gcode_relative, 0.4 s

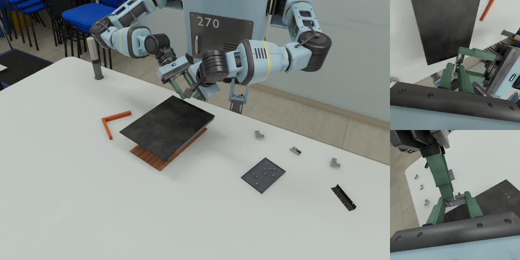R 428 -17 249, 38 72 -59, 81 -56 -16, 41. L 434 7 262, -43 -42 -80, -39 -71 58, 14. Base. Camera 1220 262 826, -71 -22 -67, -32 95 3

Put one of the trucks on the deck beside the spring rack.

T1 G91 G1 X0.0 Y0.0 Z0.0 A0.0 B0.0 C0.0 S31.8
T2 G91 G1 X0.0 Y0.0 Z0.0 A0.0 B0.0 C0.0 S3.0
